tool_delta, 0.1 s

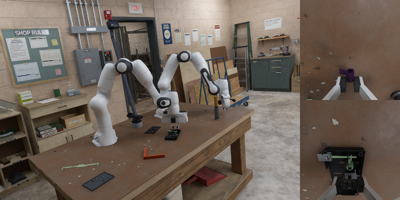R 121 584 1604, -3 100 -6, 95 1 -31, 26. L 629 599 1975, -1 100 -1, -2 -1 -100, 14. Camera 643, -3 21 98, 99 13 0

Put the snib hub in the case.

R498504489500502507500 L498517469498498508497
